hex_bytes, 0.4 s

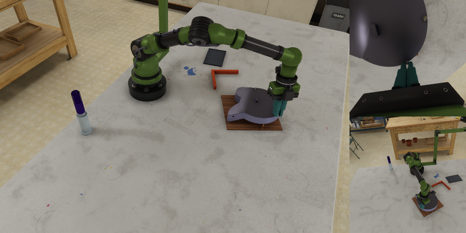R 395 720 757, 2 99 -16, 99 1 15, 6. Camera 811, 1 70 71, 100 -1 0

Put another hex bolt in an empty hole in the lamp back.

804800819800800800F50
